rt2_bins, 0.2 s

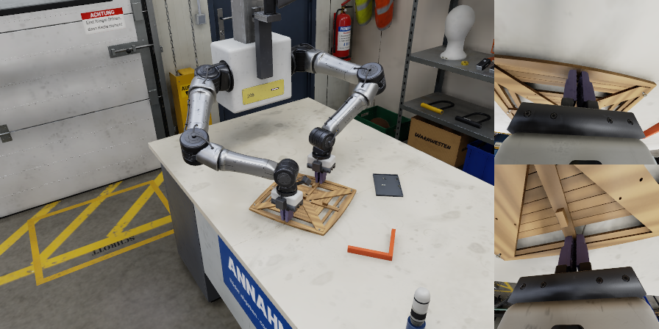R 592 -226 26, 0 0 -100, 91 40 0, 5. L 471 14 26, 0 0 -100, 89 46 0, 6. Base. Camera 1524 -851 896, -77 40 -51, 49 87 -6

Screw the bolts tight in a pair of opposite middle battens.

0 128 128 128 128 128 137 209 128 128 128 128 128 127 209 128 128 128
